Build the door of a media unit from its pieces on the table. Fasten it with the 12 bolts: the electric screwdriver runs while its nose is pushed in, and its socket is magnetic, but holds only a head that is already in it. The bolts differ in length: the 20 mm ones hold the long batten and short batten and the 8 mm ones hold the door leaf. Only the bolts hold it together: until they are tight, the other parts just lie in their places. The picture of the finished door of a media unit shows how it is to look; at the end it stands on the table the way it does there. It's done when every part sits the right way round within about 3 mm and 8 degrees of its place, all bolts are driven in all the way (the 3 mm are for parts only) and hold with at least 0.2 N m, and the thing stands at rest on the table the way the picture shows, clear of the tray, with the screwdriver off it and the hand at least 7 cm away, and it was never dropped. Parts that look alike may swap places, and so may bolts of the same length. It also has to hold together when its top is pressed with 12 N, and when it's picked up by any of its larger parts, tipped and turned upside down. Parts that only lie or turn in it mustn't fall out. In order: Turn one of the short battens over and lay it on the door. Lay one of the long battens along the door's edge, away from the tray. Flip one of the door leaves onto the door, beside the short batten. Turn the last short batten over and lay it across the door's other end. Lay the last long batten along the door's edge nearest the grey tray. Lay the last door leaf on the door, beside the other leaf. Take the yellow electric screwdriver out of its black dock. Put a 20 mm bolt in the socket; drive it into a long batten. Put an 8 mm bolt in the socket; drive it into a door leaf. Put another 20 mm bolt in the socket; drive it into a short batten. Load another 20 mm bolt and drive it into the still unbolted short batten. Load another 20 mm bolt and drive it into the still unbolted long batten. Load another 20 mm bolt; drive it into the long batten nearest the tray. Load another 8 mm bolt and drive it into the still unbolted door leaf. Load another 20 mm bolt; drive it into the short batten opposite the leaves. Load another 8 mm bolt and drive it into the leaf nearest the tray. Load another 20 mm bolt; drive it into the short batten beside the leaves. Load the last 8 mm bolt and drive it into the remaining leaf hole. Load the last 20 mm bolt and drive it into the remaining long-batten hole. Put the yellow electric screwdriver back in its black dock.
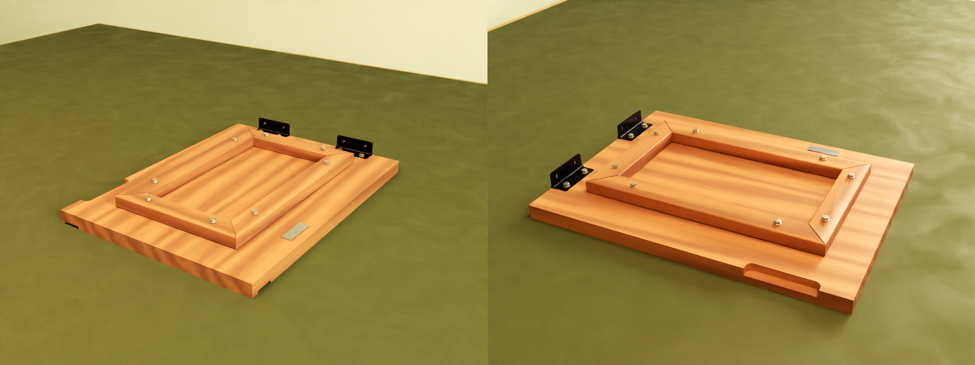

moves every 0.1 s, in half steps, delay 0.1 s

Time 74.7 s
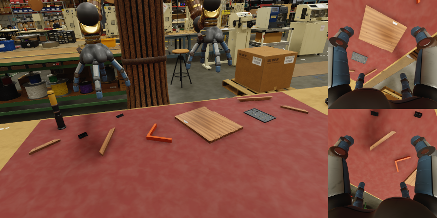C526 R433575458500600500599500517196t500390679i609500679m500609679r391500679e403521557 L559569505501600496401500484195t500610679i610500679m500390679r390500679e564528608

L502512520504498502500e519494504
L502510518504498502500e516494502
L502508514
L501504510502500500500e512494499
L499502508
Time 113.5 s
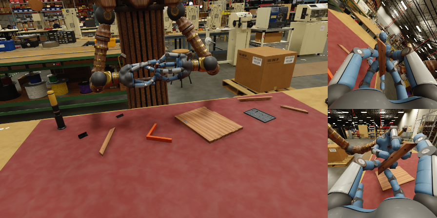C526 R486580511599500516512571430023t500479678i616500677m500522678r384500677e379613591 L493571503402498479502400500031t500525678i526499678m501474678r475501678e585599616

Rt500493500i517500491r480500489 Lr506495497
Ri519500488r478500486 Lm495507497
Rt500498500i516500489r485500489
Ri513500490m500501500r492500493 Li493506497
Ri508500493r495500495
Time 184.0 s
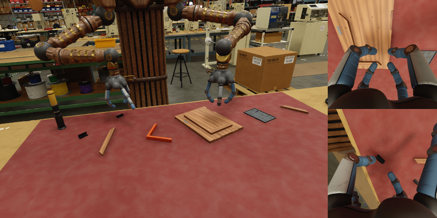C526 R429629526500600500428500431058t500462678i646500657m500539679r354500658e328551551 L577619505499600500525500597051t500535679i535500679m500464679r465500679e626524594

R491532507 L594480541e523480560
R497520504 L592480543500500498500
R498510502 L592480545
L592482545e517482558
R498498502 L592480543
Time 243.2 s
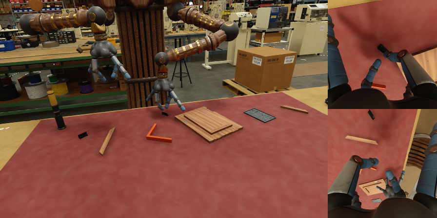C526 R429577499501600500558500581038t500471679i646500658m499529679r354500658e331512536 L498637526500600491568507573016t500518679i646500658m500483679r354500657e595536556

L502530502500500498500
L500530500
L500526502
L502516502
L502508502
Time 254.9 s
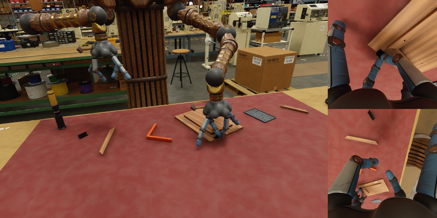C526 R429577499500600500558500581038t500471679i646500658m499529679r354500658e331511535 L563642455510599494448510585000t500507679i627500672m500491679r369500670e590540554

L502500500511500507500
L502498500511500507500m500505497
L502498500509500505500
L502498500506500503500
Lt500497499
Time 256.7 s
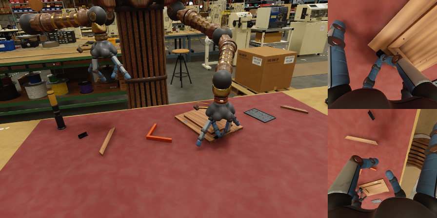C526 R429577499500600500558500581038t500471679i646500658m499529679r354500658e331511535 L564643455503600505448498585000t500505678i627500672m500493678r369500670e584541550

hold
hold
hold
hold
Lt500497498
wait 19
Lt500499499m500502499r498500499
Lt500501500m500501500r499500500
Lm500499500
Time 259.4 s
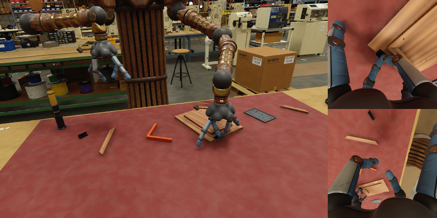C526 R429577499500600500558500581038t500471679i646500658m499529679r354500658e331511535 L564643455503600505448498585000t500505678i627500672m500493678r368500669e584541550

Lt500501500m500498500
Lt500502500m500497500
Lt500503500m500497500
Lt500507500i508500495m500495500r494500495
Lt500506501i513500491m500495501r489500492
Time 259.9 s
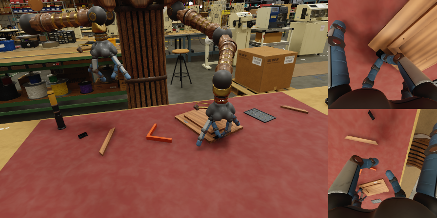C526 R429577499500600500558500581038t500471679i646500658m499529679r354500658e331511535 L564643455503600505448498585000t500509678i627500672m500490678r369500670e584541550

Lt500505501i515500489
Li511500491r492500494
Li507500494r495500496
L500496504i504500496r495500496
L500490504m500499500r495500495
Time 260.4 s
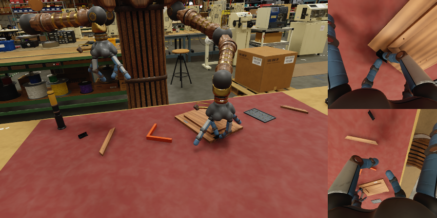C526 R429577499500600500558500581038t500471679i646500658m499529679r354500658e331511535 L564643455503600505448498585009t500515679i644500659m500486679r360500663e584541550

L498486504i502500499r495500495
L498480502r495500496
L500472502r497500497
L502464502r495500496
L500458504r498500498e503478494
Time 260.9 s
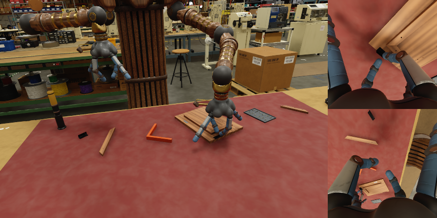C526 R429577499500600500558500581038t500471679i646500658m499529679r354500658e331511535 L564637455503600504448498586010t500515679i646500657m500485679r356500659e586539550

L498456504
L498456504
L498464504
L500472502
L500482500
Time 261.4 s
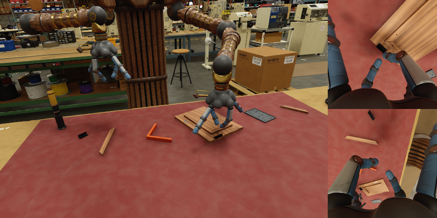C526 R429577499500600500558500581038t500471679i646500658m499529679r354500658e331511535 L563627456503600504448498586010t500515679i646500658m500485679r354500658e590534551

hold
hold
hold
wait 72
L500494502
L502490502
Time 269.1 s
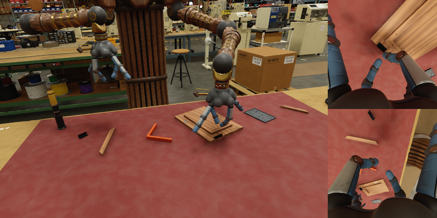C526 R429577499500600500558500581038t500471679i646500658m499529679r354500658e331511535 L563626455503600505448498585010t500515679i646500658m500485679r354500658e590533551

L502486504500500502500
L500486504498500502500
L500486502496500502500
L500486502497500504500
L500490504497500504500
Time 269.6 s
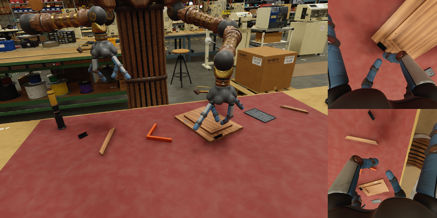C526 R429577499500600500558500581038t500471679i646500658m499529679r354500658e331511535 L563623455502600503448498585010t500515679i646500658m500485679r354500658e591532552

L500496504494500503500e504498502
L500498502
hold
hold
hold
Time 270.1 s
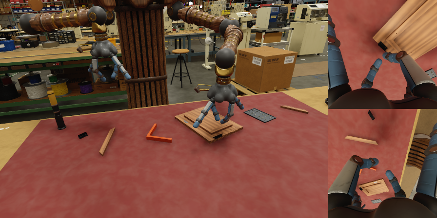C526 R429577499500600500558500581038t500471679i646500658m499529679r354500658e331511535 L563622455500600500448500586010t500515679i646500658m500485679r354500658e594531554

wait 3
B500506500
B500515500
B500526500
B500536500
B500546500
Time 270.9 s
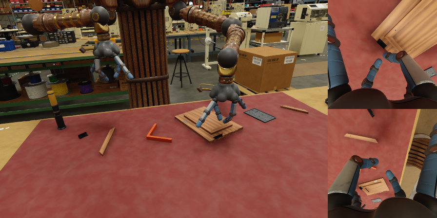C526 R436577500501600500558500581038t500471679i646500658m499529679r354500658e342511537 L571621456500600500448500586010t500515679i646500658m500485679r354500658e604531556

B500553500
B500559500
B500563501
B500565501
B500565500
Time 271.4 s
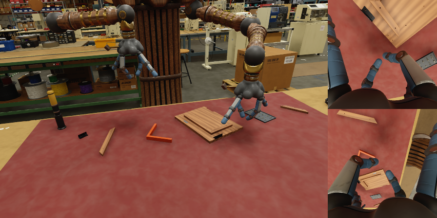C526 R464577505500600500558500581038t500471679i646500658m499529679r354500658e366511541 L599622461500600500448500585010t500515679i646500658m500485679r354500658e629531560

B500565500
B500562501
B501557501
B501551500
B500544500
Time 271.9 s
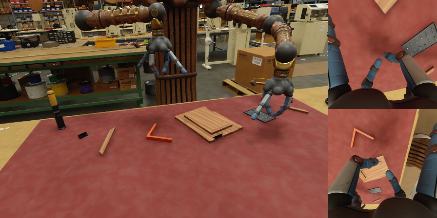C526 R501577511500600500558500581038t500471679i646500658m499529679r354500658e406511547 L636622468500600500448500585010t500515679i646500658m500485679r354500658e668531567

B499534500
B500524500
B500513500
hold
hold
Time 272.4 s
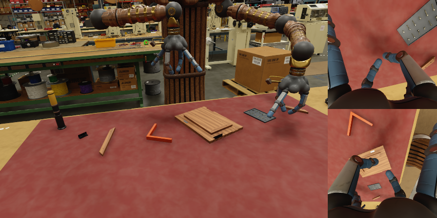C526 R515577514500600500558500581038t500471679i646500658m499529679r354500658e416511550 L650622470499600500448500585010t500515679i646500658m500485679r354500658e679531569

hold
hold
hold
hold
hold
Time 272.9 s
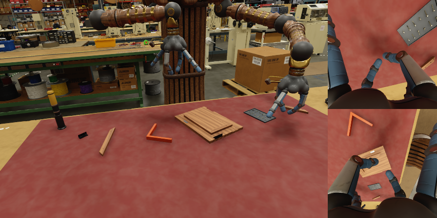C526 R514577513500600500558500581038t500471679i646500658m499529679r354500658e416511550 L649622470500600500448500585010t500515679i646500658m500485679r354500658e679531569

hold
hold
hold
hold
hold
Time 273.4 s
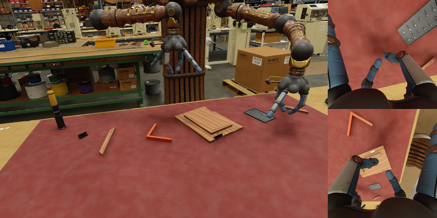C526 R514577513500600500558500581038t500471679i646500658m499529679r354500658e416511550 L649622470500600500448500585010t500515679i646500658m500485679r354500658e679531569

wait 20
Lt500501500m500499500
R492498501 L505500509500504500500t500507500m500493500
R482498498 L513500521500512500500t500512500m500488500
R463498496 L523504538500522500500t500512500m500487500
R447498492 L531508555500532500500t500508500
R426498489e459500543 L543510571500542500500e553504552
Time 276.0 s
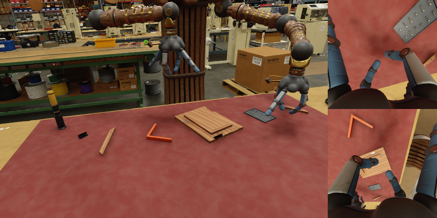C526 R508577512500600500558500581038t500471679i646500658m499529679r354500658e411512555 L652623475500600500459500591033t500527679i646500658m500474678r354500658e686532575

R412500485 L552510582500550502500
R404500485 L557512588500554502500
R402500488e456500556 L557512588500554500500e555498572
R412500486 L555512590502554500500
R426500487 L555510590502554500500
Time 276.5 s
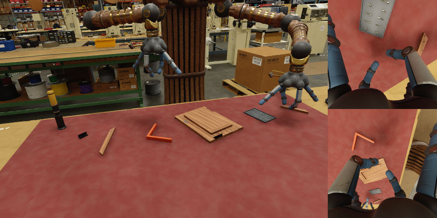C526 R486577508501600500558500581038t500471679i646500658m499529679r354500658e400512568 L665626496500600499502501600038t500529679i646500658m500471678r354500658e700532592

R444500491 L555512590502554502500e543492573
R463498496 L555512588502554502500
R482498500 L552516582502550500500
R494498501 L546522577502544500500
L536528562502534500500
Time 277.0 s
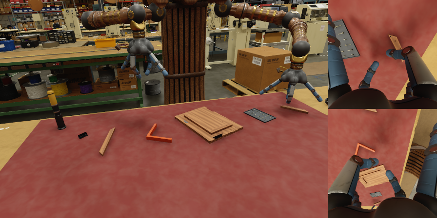C526 R473577506500600500558500581038t500471679i646500658m499529679r354500658e395512576 L680630519500600499551501586038t500529679i646500658m500471678r354500658e713530615

L525530543500524500500e510504529
Re503494494 L515528526500514500500
L505520511500506500500
L500510504
hold
